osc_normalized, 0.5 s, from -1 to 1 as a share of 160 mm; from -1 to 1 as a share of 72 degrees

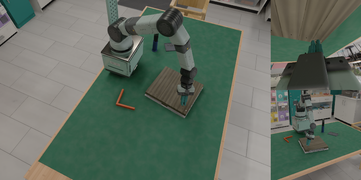R 503 -180 81, 17 -39 -90, 92 40 0, 6. Camera 463 -848 1108, -23 51 -83, 91 41 0

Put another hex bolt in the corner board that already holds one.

[0.000, -0.026, -0.021, 0.000, 0.000, 0.000, 1.00]
